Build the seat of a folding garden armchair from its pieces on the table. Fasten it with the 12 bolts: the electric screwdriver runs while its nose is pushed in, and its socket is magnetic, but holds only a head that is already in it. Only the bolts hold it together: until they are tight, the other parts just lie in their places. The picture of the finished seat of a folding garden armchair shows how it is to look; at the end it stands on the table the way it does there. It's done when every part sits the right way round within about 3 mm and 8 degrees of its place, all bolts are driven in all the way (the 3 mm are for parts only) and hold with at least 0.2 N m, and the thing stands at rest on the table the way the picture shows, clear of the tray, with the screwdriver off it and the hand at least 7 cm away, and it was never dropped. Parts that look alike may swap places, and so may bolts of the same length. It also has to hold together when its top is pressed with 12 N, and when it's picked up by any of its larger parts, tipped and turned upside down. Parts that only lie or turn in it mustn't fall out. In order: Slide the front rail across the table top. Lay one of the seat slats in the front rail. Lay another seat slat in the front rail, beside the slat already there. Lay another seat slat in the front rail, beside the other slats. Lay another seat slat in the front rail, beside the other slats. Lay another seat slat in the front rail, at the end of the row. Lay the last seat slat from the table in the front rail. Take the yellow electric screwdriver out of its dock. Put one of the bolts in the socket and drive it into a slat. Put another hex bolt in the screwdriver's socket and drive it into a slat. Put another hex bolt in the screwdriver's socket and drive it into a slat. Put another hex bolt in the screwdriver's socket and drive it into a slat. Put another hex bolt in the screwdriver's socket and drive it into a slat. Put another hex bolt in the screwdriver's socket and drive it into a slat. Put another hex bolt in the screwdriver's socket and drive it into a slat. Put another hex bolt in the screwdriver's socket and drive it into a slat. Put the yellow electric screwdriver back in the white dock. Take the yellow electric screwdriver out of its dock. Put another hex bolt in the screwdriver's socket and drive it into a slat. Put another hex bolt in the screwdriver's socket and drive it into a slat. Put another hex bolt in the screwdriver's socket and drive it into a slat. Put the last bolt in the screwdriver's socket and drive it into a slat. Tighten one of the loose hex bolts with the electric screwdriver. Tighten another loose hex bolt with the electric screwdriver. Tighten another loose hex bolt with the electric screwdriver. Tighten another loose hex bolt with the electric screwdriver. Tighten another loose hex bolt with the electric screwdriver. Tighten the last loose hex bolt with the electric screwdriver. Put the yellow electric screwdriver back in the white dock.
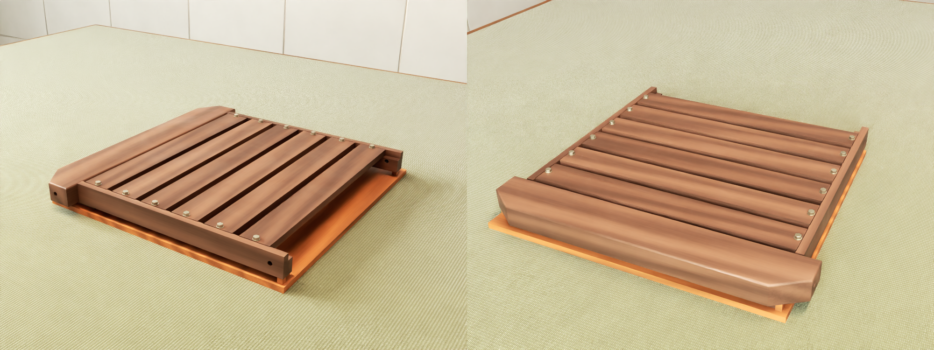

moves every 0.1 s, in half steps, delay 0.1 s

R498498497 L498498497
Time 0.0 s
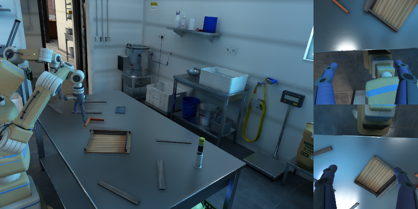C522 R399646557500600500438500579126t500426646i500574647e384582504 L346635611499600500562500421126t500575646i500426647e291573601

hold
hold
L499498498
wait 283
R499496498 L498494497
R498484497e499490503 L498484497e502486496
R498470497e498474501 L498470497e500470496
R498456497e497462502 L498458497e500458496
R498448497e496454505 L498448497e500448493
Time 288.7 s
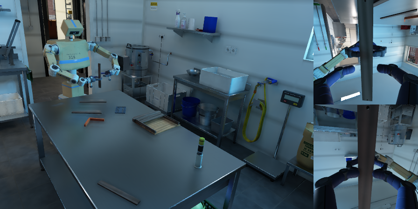C522 R361670851558498581419500558025t500479630i500521629e264645797 L363665855444500417583501444044t500531630i500470631e375637964

hold
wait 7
Rt500510494
hold
hold
hold
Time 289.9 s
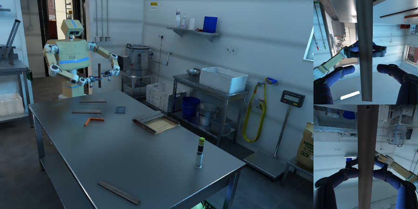C522 R361670851559498581419500559025t500479630i500521629e263645797 L363666855444500417583501444044t500531630i500470631e375638963

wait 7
L493496497498496501500
L488496489497490499500
L485496484497488499500
L487496483497490499500
L488494481
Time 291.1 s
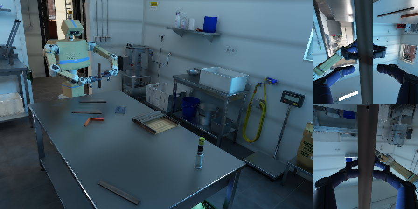C522 R361670851559498581419500559025t500479630i500521629e263645797 L361665852449499414586500449044t500531630i500470631e374640964

L488496484
L491496489500498500500
L492498495
hold
hold
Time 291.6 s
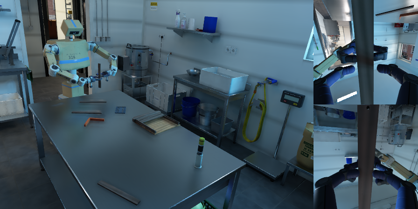C522 R361670851559498581419500559025t500479630i500521629e263645797 L359665849452498413587500452044t500531630i500470631e373641962

Lt500493500i500505500
hold
L498496501i500505500
Lt500497500i500505500
Li500505500
Li500505500
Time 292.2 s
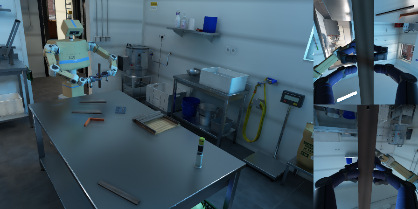C522 R361670851559498581419500559025t500479629i500521629e263645797 L359665849452498413587500452032t500524630i500475631e373641962

Lt500502500i500501500
Lt500499499i500505498
Lt500495497i500510495
Lt500492496i500514493
hold
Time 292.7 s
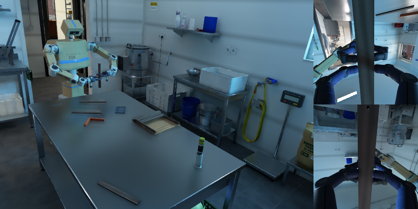C522 R361670851559498581419500559025t500479630i500521629e263645797 L359665849452498413587500452028t500524629i500479630e373641962

Lt500491497i500514494
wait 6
Rt500509495i500487495
Rt500504498i500494498
Rt500499500i500500501
Rt500497500i500502500
Rt500495500i500505500
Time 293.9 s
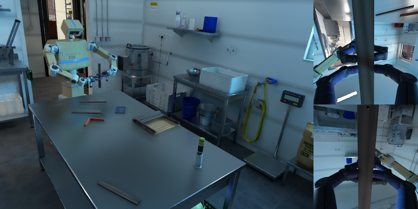C522 R361670851558498581419500559026t500478630i500521630e263645797 L359665849452498413588500452026t500522629i500480630e373641962

Rt500491500i500509500
hold
hold
Rt500499500
hold
